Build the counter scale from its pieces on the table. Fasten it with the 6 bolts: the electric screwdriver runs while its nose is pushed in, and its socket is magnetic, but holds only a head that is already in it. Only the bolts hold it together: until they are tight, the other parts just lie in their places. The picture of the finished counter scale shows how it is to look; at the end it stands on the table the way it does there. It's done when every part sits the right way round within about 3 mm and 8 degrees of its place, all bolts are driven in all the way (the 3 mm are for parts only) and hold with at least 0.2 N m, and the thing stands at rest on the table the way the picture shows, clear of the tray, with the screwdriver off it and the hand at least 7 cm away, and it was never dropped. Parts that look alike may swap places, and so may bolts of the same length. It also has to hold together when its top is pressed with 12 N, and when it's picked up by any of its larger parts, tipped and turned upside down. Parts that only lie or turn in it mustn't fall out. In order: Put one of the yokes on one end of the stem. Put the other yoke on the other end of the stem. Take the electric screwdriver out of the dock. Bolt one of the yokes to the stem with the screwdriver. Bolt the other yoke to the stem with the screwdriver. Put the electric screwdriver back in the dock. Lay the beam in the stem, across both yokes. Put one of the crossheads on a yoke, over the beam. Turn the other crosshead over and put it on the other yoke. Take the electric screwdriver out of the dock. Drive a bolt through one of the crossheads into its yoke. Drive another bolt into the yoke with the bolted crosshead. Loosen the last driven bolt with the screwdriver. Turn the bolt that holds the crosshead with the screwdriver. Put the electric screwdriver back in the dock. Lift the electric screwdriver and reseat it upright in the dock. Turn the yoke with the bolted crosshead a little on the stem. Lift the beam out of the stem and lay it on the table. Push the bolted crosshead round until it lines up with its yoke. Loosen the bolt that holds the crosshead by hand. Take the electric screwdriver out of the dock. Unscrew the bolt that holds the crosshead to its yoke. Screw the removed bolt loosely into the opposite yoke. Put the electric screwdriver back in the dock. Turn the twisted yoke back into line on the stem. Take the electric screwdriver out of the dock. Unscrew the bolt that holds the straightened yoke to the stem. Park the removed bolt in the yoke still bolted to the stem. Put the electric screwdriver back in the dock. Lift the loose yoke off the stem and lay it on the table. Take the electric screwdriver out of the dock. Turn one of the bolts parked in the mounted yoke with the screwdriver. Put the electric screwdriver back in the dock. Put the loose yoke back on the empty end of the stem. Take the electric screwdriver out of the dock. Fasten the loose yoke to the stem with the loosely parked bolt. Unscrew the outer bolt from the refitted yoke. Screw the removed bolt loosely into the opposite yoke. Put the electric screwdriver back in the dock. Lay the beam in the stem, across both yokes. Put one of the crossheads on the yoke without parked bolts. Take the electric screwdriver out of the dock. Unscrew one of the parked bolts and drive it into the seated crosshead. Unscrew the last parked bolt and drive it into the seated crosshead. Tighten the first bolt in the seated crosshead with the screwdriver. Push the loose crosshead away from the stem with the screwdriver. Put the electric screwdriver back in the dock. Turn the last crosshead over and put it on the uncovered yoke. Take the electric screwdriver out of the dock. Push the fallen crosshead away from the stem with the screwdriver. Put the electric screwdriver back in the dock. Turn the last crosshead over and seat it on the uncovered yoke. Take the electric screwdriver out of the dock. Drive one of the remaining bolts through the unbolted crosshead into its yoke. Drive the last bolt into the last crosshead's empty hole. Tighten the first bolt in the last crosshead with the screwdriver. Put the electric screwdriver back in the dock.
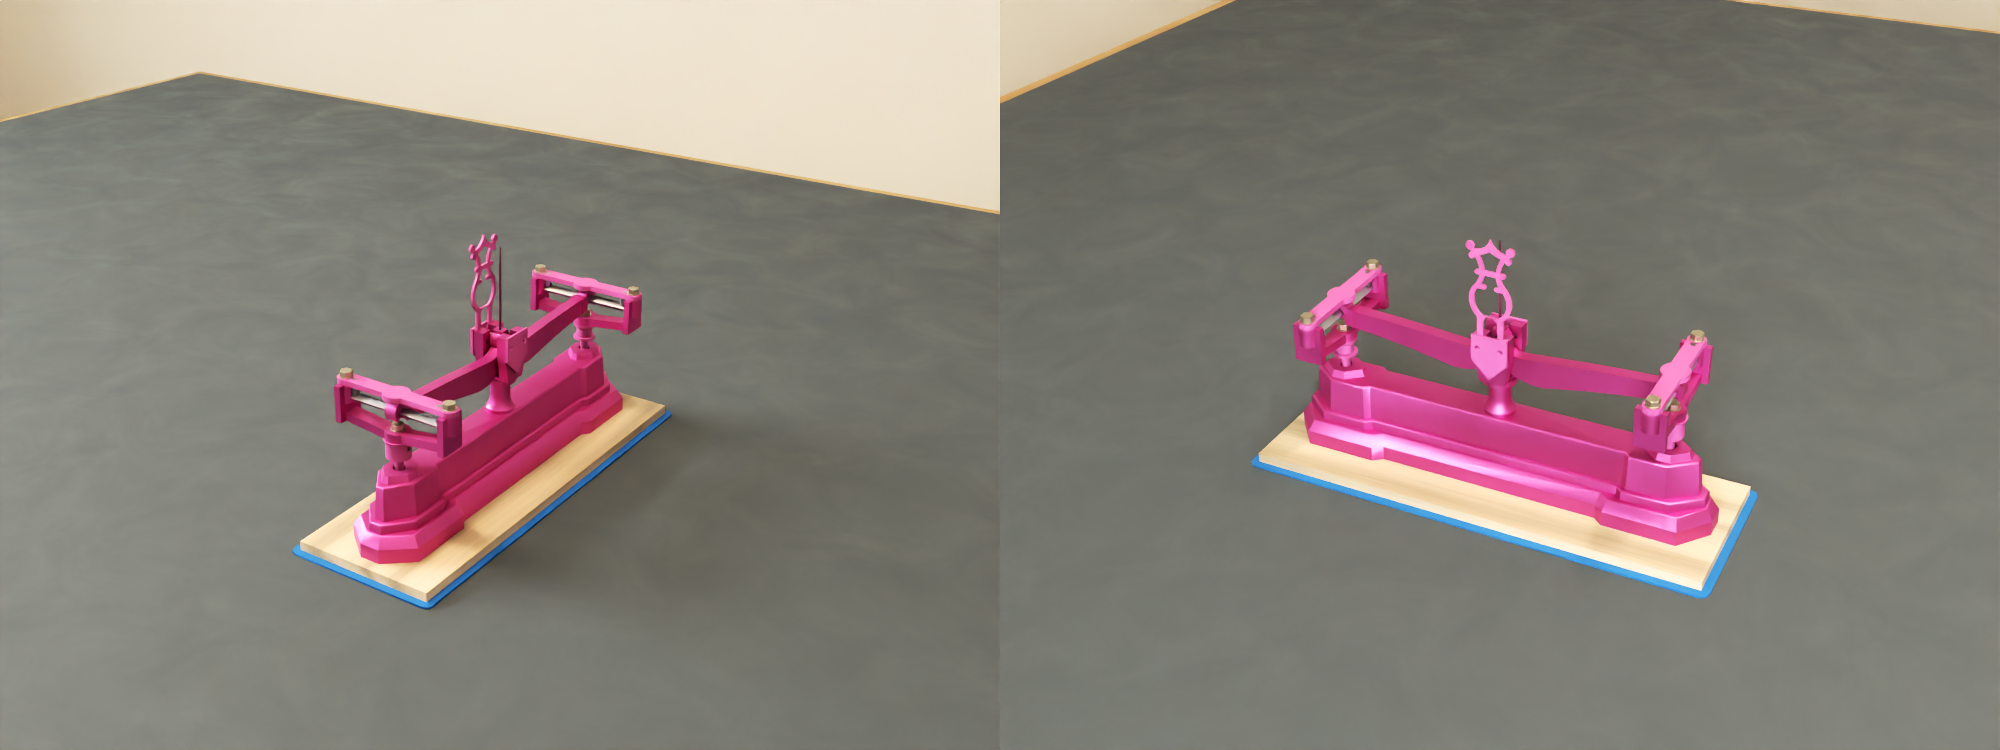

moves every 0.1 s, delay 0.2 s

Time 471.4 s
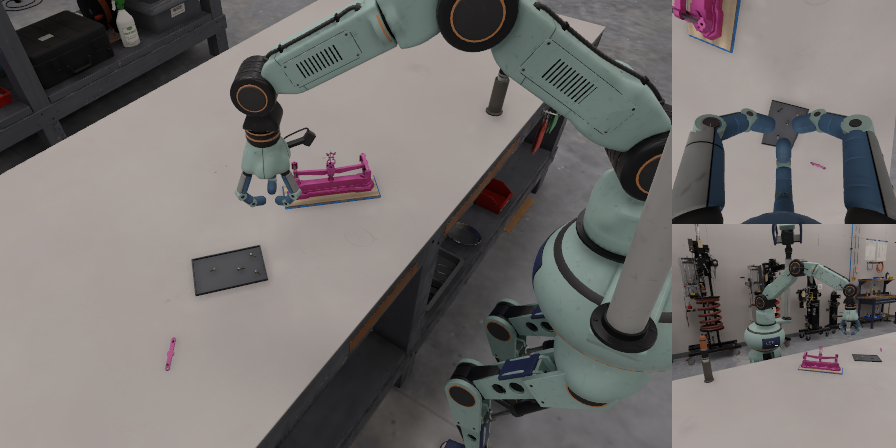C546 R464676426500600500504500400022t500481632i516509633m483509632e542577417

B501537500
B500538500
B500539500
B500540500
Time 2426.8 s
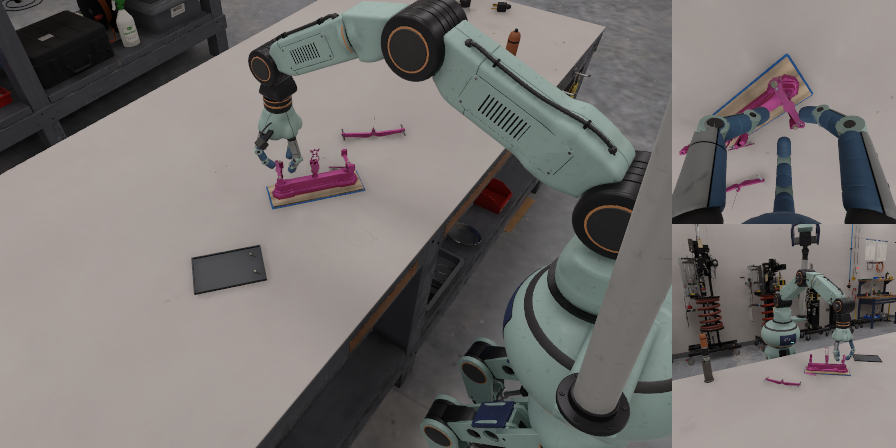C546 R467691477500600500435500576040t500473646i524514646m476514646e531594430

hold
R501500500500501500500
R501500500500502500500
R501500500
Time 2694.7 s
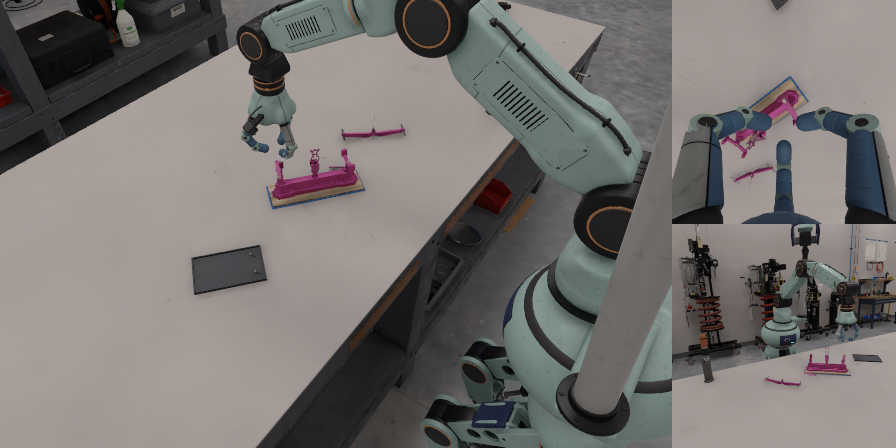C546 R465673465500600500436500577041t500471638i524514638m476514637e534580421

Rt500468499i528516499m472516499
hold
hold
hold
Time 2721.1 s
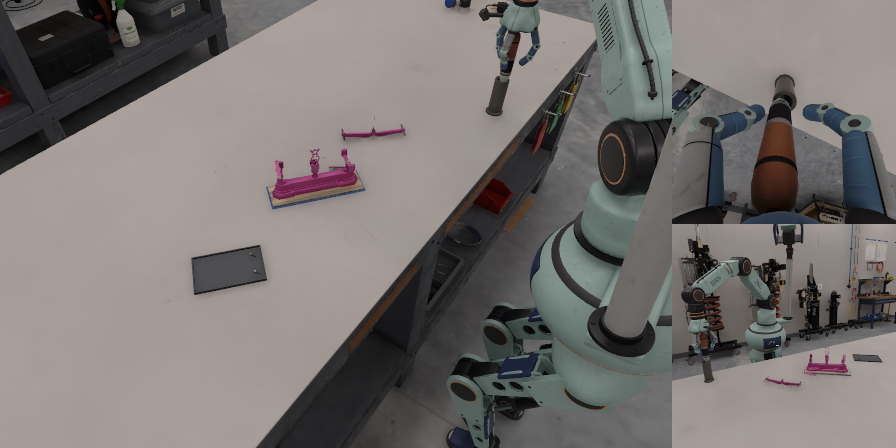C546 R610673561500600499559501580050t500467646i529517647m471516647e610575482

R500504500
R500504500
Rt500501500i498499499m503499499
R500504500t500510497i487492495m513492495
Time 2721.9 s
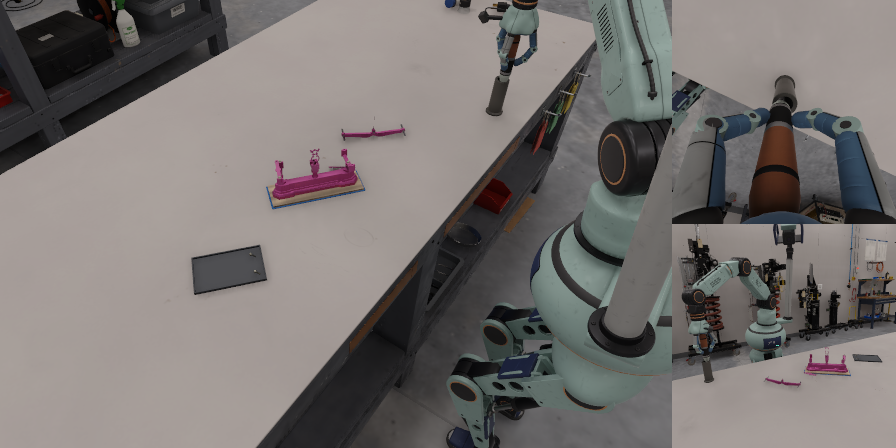C546 R610674561500600499559501580024t500474644i515508641m485508641e610575483

Rt500500501i503502503m497502503
Rt500510496i489493495m512493495
Rt500518492i477487488m523486488
Rt500522490i476486485m525485485
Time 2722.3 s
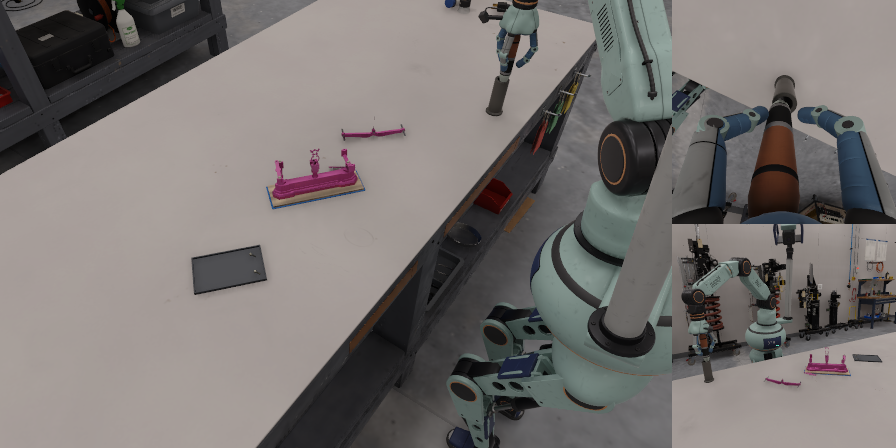C546 R610674561500600499559501580035t500472646i521512646m479512646e610575483

Rt500518492i483490490m517490490
Ri485491491m515490490
Rt500524488i478487485m522486484
Rt500528485i473484479m527483479
Rm527483478
Rt500528485i473483479
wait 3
R500502500
R500499500i474483479
R500493500
R500486500
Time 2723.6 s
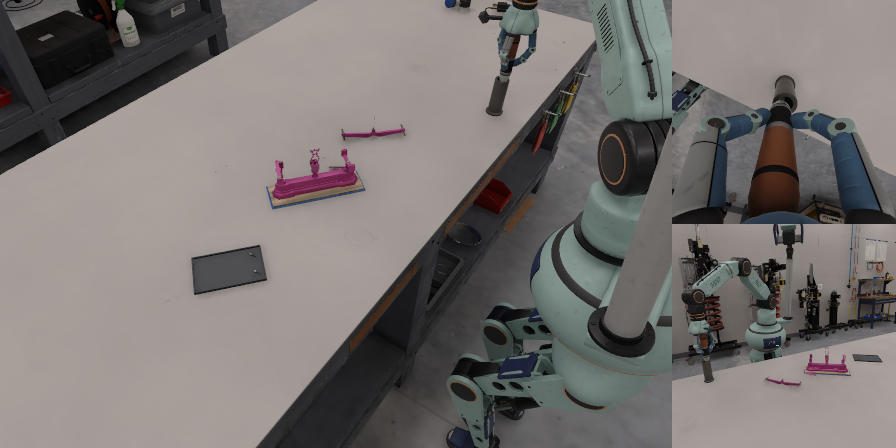C546 R610674561500600499559501580022t500475645i513508643m487508643e610575483

R501477500m527482478
R501471500
R500467499i474482479
R500466498
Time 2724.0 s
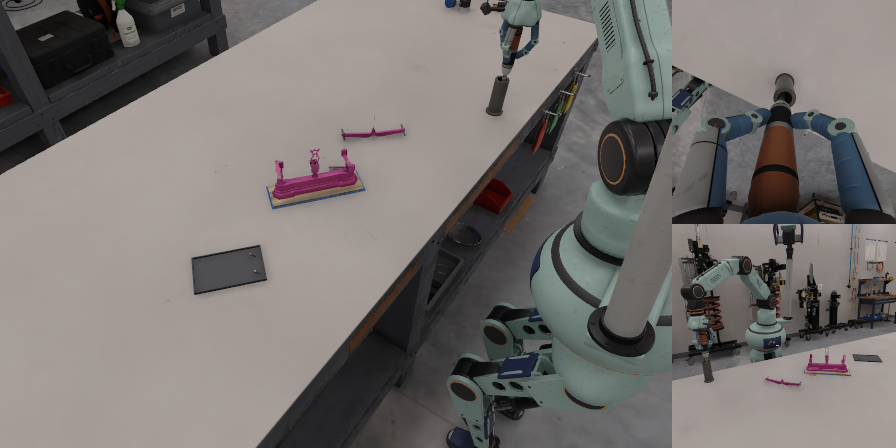C546 R611666561500600500559501580022t500475645i513508643m487508643e611572480

R499464499
R499465499500500500500m526482478
R499469500
R499475500
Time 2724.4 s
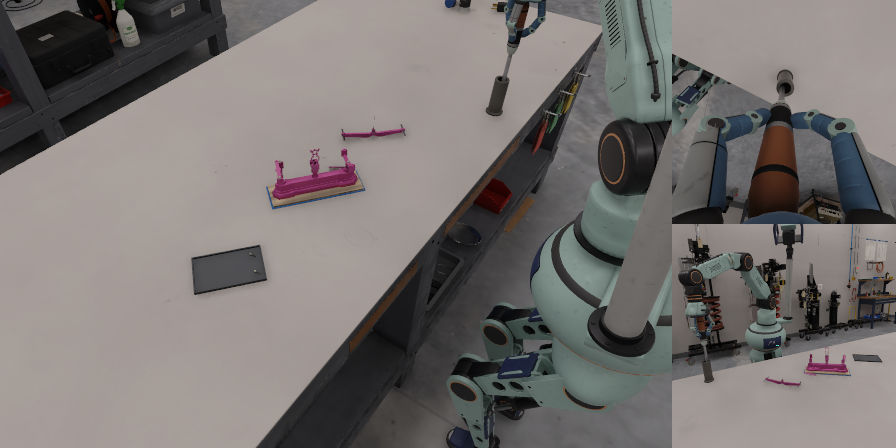C546 R610650560500600500559500580022t500475645i513508643m487508643e611567476

R499483501
R500490501
hold
R500499500
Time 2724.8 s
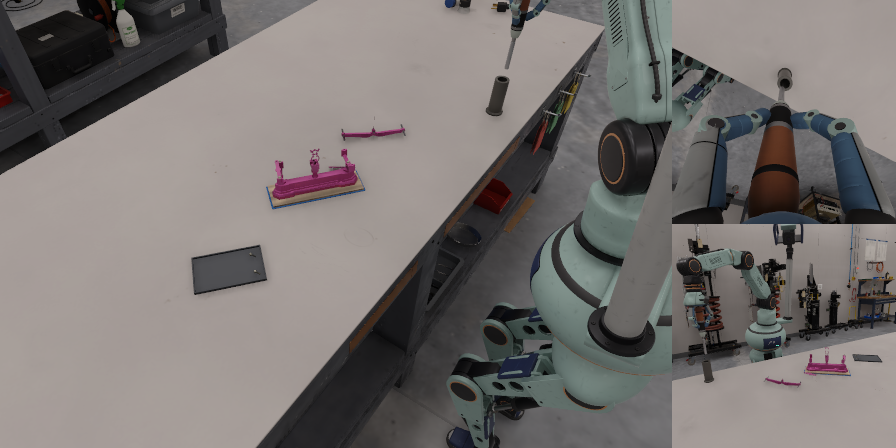C546 R610643561500600500559500580022t500475645i513508643m486508643e611566475

Ri475481479
Rt500528484
R500499500
hold
hold
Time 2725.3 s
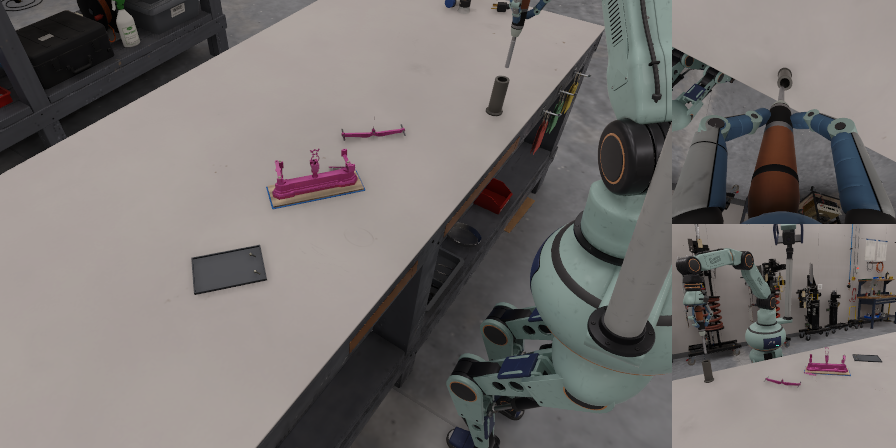C546 R610642561500600500559500580022t500475645i513508643m486508643e611566475

hold
hold
hold
Rm526481478
hold
hold
hold
hold
hold
Ri475480479
hold
hold
Rt500529484
hold
hold
hold
Ri476480479
hold
hold
Rm525481479
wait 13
Rt500530483
hold
hold
hold
hold
hold
hold
hold
hold
hold
hold
Ri477480480
hold
R499498499501501500500
R497493497501504500500
R493487493501507500500
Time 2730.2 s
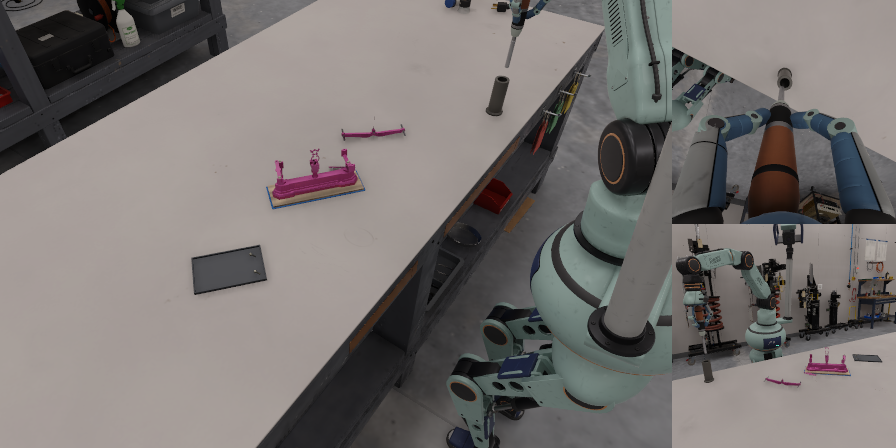C546 R610642561500600500560500580022t500475645i514508643m486508643e611566475

R486481488502511500500m524481480
R479477483502514499500
R470475479501515499500
R463476476501515500500
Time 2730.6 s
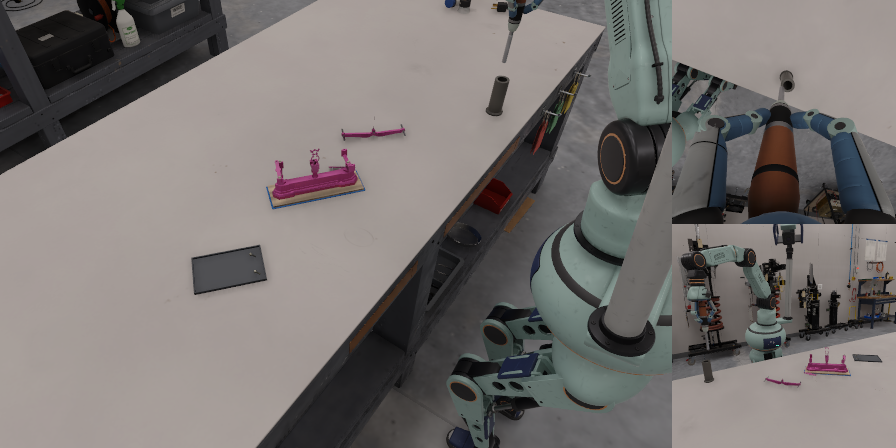C546 R604635556501600503572497570022t500475645i514508643m486508643e608559468

R460480474501512500500
R459484473500508501500
R458488472500506501500
R458491472500505501500
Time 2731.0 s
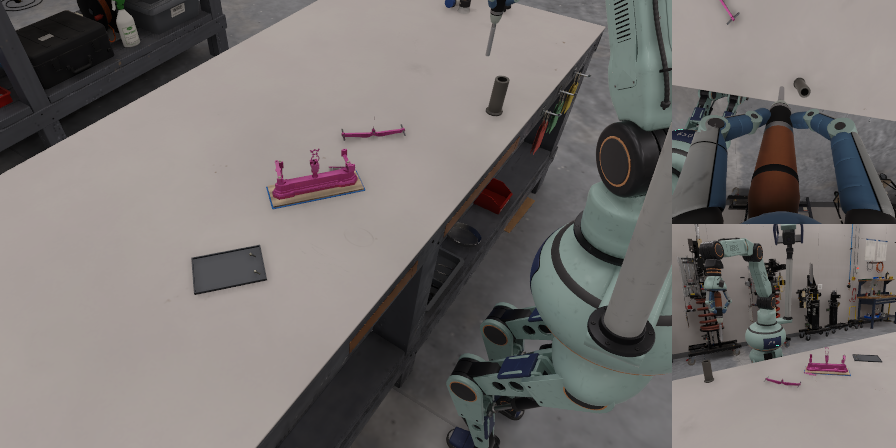C546 R587626545502600504583496555022t500475645i514508643m486508643e602552457

R456493471499504501500
R456495470
R455496470499501501500
R455497471499501502500
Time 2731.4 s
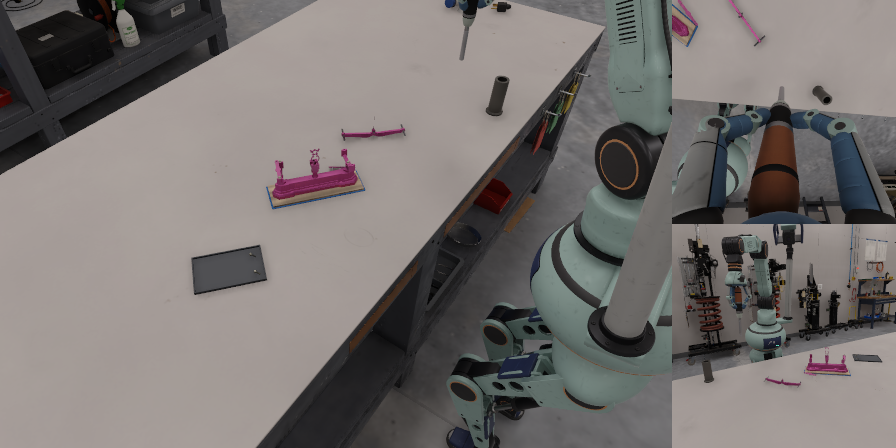C546 R568624532501600504586497551022t500475645i514508643m486508643e597549448

R455498472499501502500
R455500472
R457502473498500501500
R458503473
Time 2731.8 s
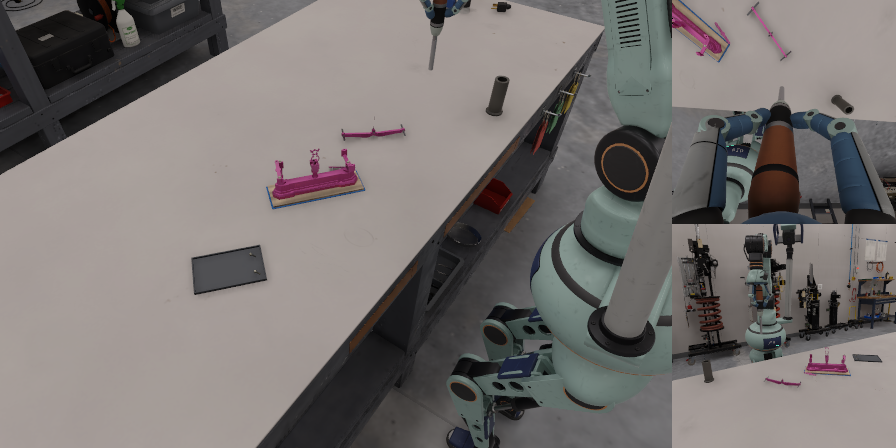C546 R551623520500600504587498549022t500475645i514508643m486508643e594547444

R457503472499500502500
R456504471499501502500i477479480
R456506471
R456507472499501501500
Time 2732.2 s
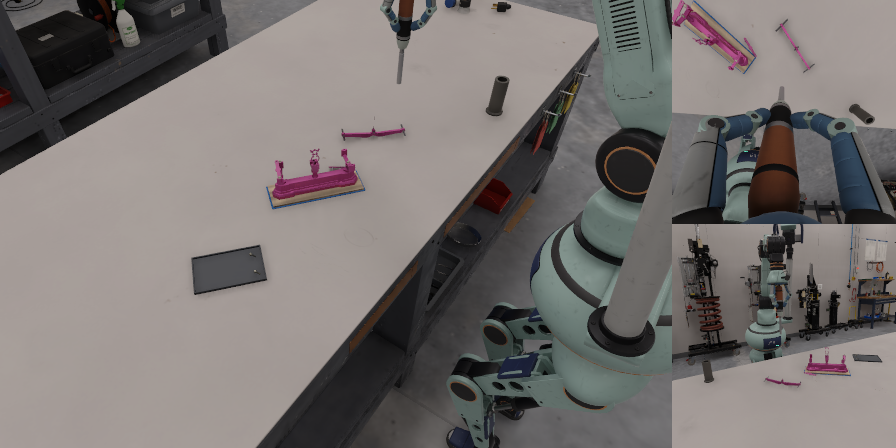C546 R529625506499600502587500549022t500475645i514508643m486508643e587549440

R457507473499501502500
R457509472499502502500
R457510471499503501500
R458512472499503501500
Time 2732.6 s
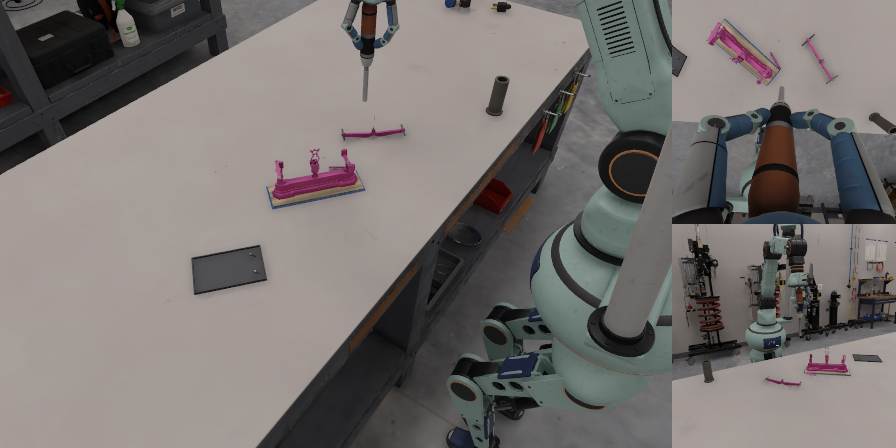C546 R510629493498600501588501547022t500475645i514508643m487508643e579552439

R458515472499504501500
R458516473499505501500m523481480
R459518473499507502500
R460521474499509501500
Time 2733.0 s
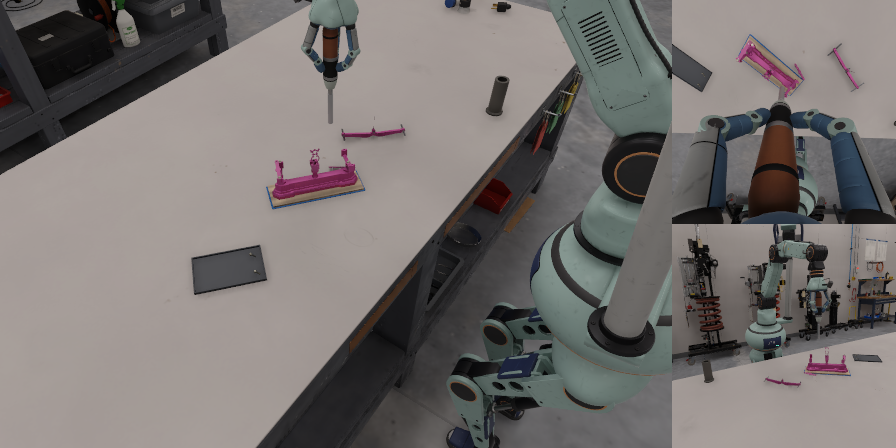C546 R491635481498600500591502541022t500475645i514508643m487508643e567559438

R462524475500512500500
R465526477500514500500
R471526481500515500500
R478524486500514500500i478479480
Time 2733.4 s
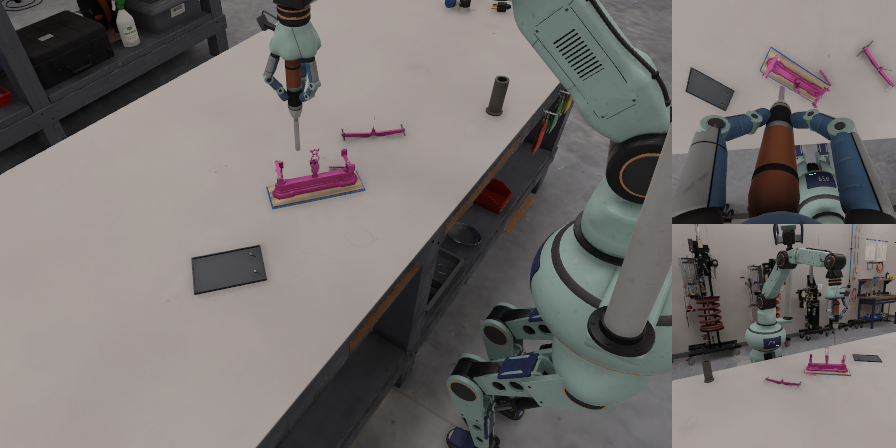C546 R474646469498600500597502525022t500475645i514508643m487508643e555569437

R486519491500511500500
R492512495500508500500
R497505498500504500500
hold
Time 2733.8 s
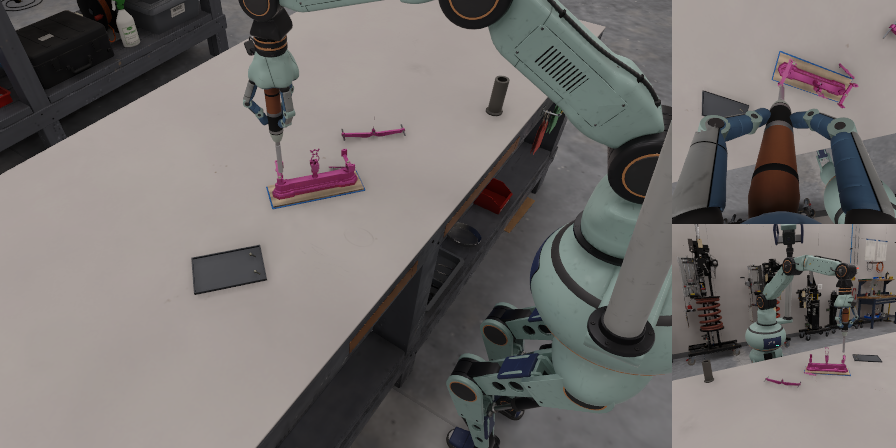C546 R467655465499600501600501507022t500475645i514508643m487508643e549577436

R500499500
hold
hold
hold
hold
Rm523481481
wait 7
Rm522480481
hold
hold
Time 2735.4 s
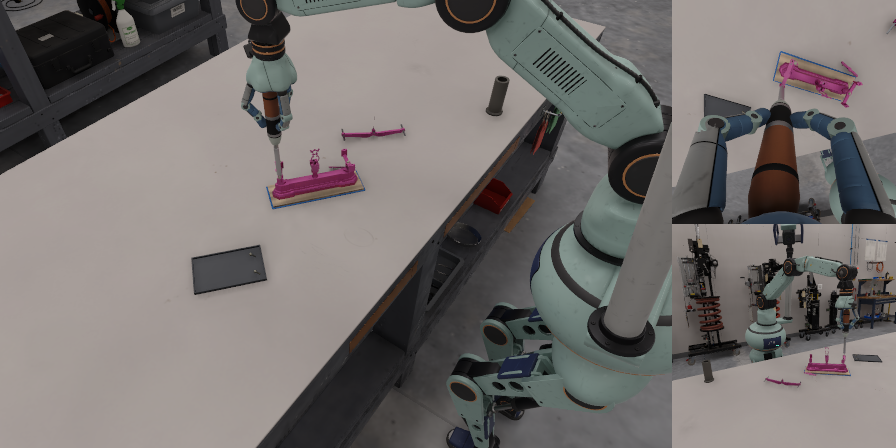C546 R467655465499600501600501506022t500475645i514508643m487508643e548577436

Rt500529484
hold
hold
hold
Rm522481481
hold
Rt500530483
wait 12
Rt500529484
hold
Rt500529483
Rt500530483
hold
Rm522481482
Rt500529484
hold
Rt500530483
R500500500
R500502500
R500503500
R501503500
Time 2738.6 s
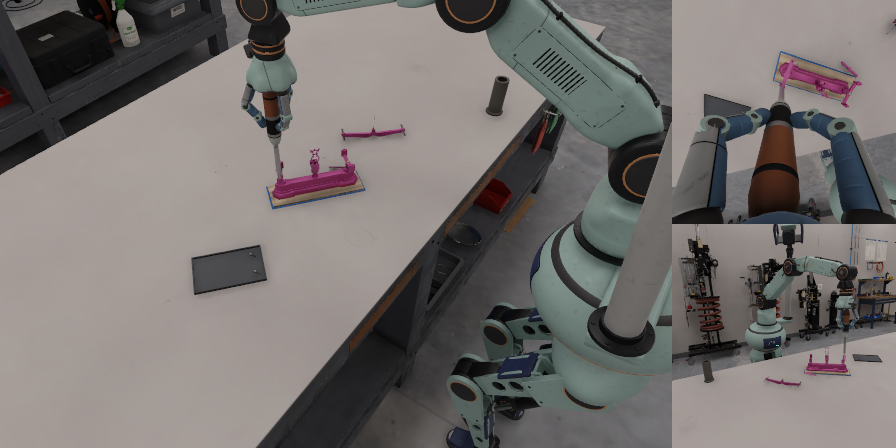C546 R467656465499600501600501506022t500475645i514508643m486508643e548578436

R501503499
R500502499i479479481
R500499500t500529484m521480482
hold
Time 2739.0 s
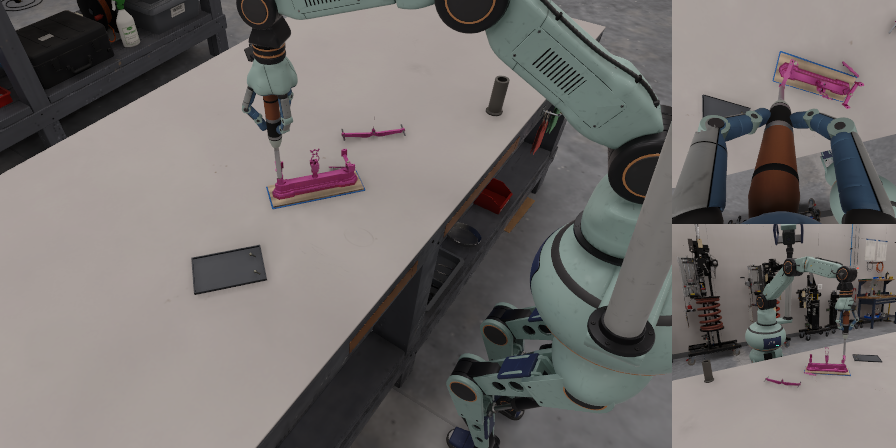C546 R467657465499600501600501506022t500475645i514508643m486508643e548578436

hold
hold
hold
hold
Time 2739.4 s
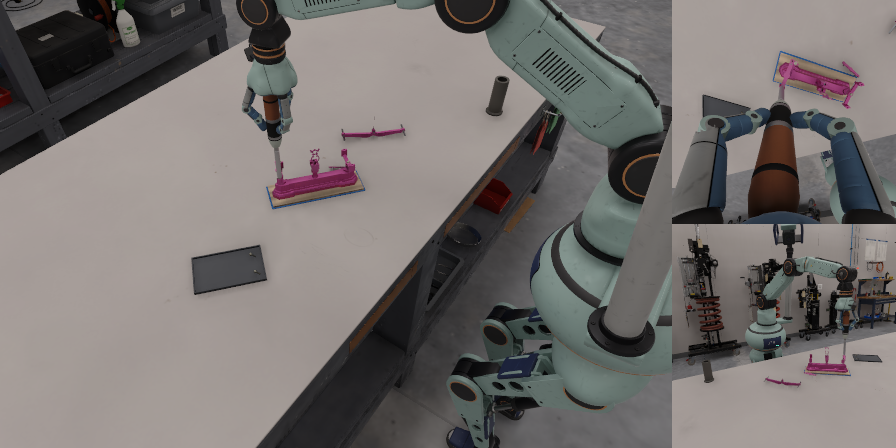C546 R467657465499600501600501506022t500474645i514507643m486507643e548578436

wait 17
Ri479478480
hold
R500499500500498500500
R500500500500491500500
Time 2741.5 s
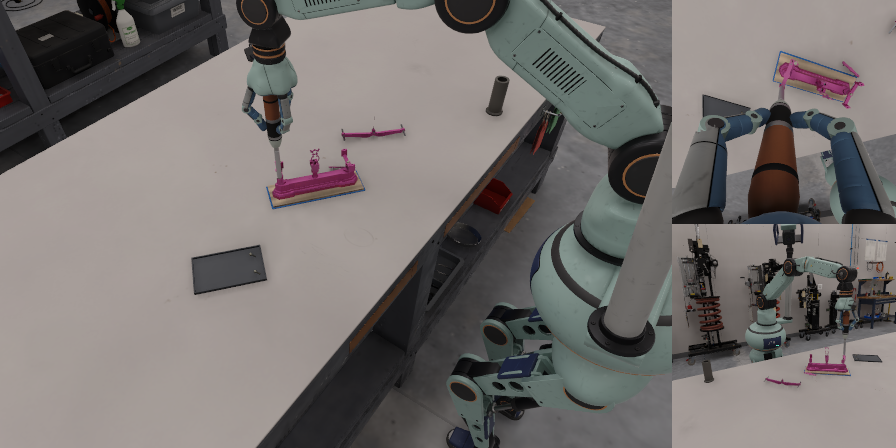C546 R467657465499600501600501506022t500474645i514507643m486507643e548578436

R500500501500482500500i479479481
R500500502500469500500
R500500502500460500500
R499501502500457500500
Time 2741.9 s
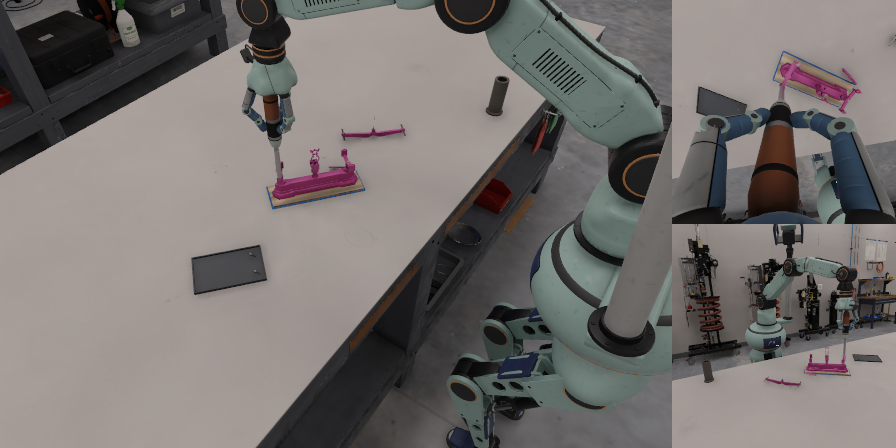C546 R467657465499600500596501527022t500474645i514507643m486507643e548578436

R499501502500456500500
R499500502500456500500
R498499501500456501500
R498499501500456500500
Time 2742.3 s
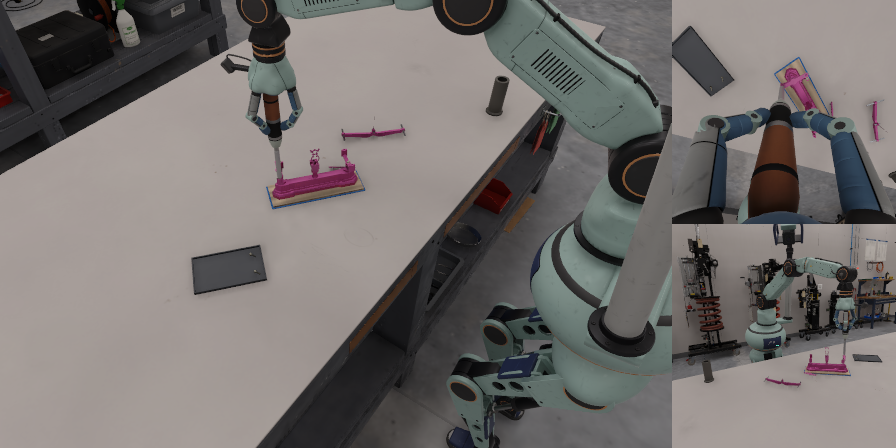C546 R467657466499600500566501575022t500474645i514507643m486507643e548579436

R498499501500456500500
R497499500500455500500
R497499500500456500500
R497499499500456500500
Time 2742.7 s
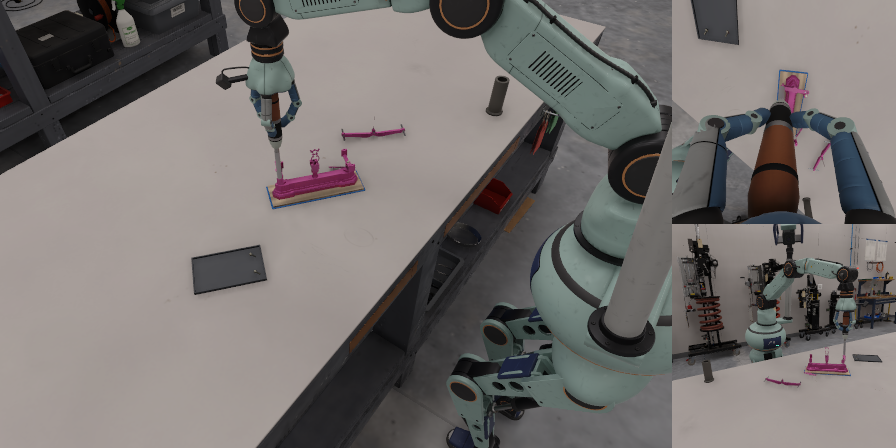C546 R465657466499600499496501600022t500474645i514507643m486507643e546581437

R498498499500456500500m520481483
R498499498500456500500
R498499498500455500500
R499499498500456500500
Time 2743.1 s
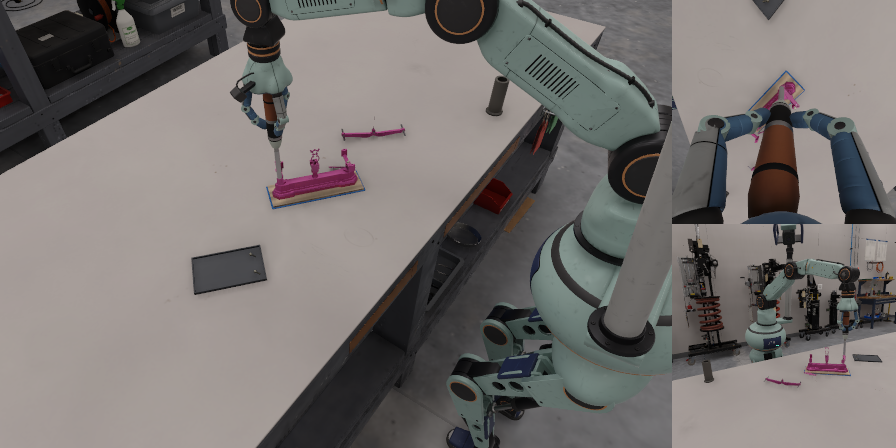C546 R464657466500600499441501581022t500474645i514507643m486507643e545582437

R499499498500456500500i479478481
R499499498500456500500
R500499498500455500500
R501499498500456500500
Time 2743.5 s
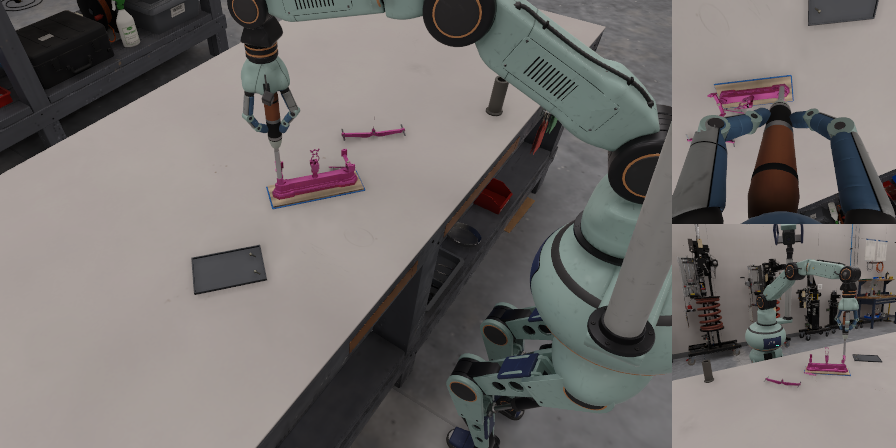C546 R464657465501600499401501517022t500474645i514507643m486507643e545584436

R500499497500456500500
R500499497500456500500
R501499498500456500500
R502499498500455500500
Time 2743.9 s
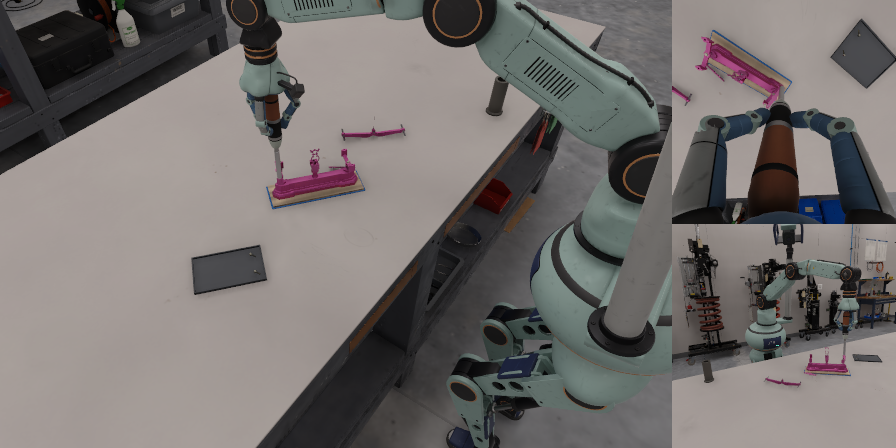C546 R464657464501600500413501451022t500474645i514507643m486507643e545583436

R502499498500455500500
R503499499500456500500
R503499499500456500500
R503499499500456500500
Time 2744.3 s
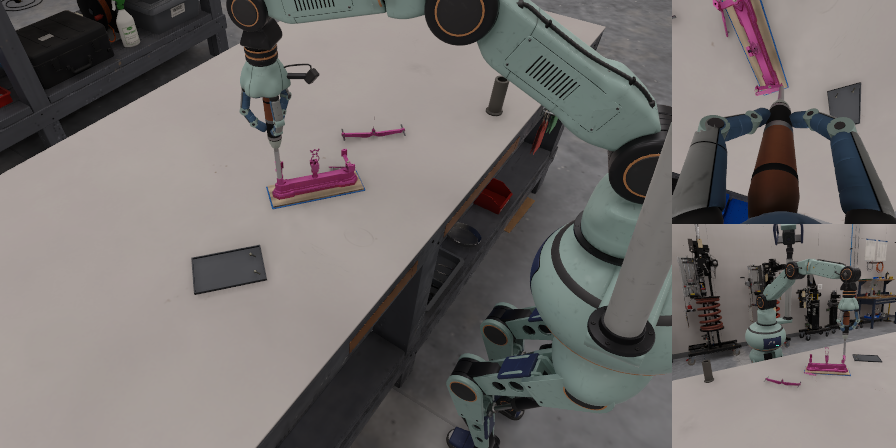C546 R464657463501600500463501407022t500474645i514507643m486507643e545581435

R502499500500459500500
R502499500500467500500
R501499500500477500500
R501499500500489500500
